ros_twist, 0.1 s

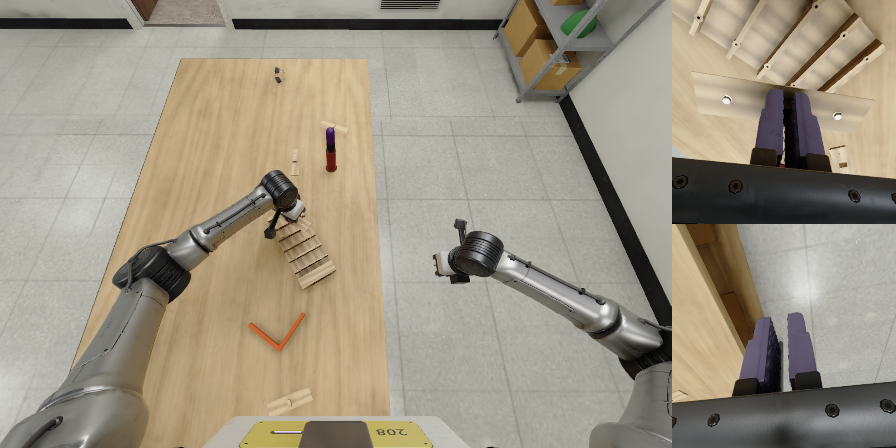R 342 -299 951, 1 0 -100, 0 -100 0, 10. L 523 145 900, -1 -1 -100, 52 85 -1, 7. Base. Head 0 69. Camera 216 0 1612, 37 0 -93, 0 -100 0

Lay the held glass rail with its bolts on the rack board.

right_twist: {linear: {x: 0.000, y: 0.000, z: 0.000}, angular: {x: 0.00, y: 0.00, z: 0.00}}
right_gripper: {position: 0.010}
left_twist: {linear: {x: 0.096, y: 0.093, z: -0.068}, angular: {x: 0.04, y: -0.01, z: 1.65}}
left_gripper: {position: 0.000}
cmd_vel: {linear: {x: 0.000, y: 0.000}, angular: {z: 0.00}}
head: {pan: 0.00, tilt: 0.00}
